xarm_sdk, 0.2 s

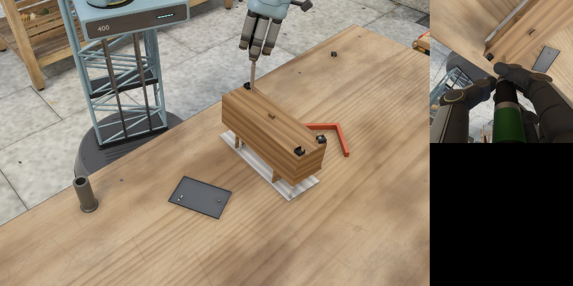R 573 269 1077, -5 -18 -98, 84 -54 6, 25, tips 0 -19 176, 30 -4 174, 0 30 179, -30 -4 174. Base. Camera 1377 -184 1638, -65 28 -71, 39 92 0
arm.set_servo_cartesian([572.7, 268.8, 1076.8, 176.8, 10.6, 56.8])
arm.set_gripper_position(140)
arm.move_thumb(0.0, -18.8, 176.4)
arm.move_index(30.3, -4.4, 174.0)
arm.move_middle(0.0, 29.6, 178.7)
arm.move_ring(-30.3, -4.4, 174.2)
base.move(0.0, 0.0, 0.0)

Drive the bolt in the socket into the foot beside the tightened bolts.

arm.set_servo_cartesian([572.8, 269.0, 1074.6, 176.7, 10.6, 56.8])
arm.set_gripper_position(58)
arm.move_thumb(0.0, -5.5, 171.7)
arm.move_index(30.3, -3.7, 174.0)
arm.move_middle(0.0, 5.7, 170.7)
arm.move_ring(-30.3, -4.6, 174.2)
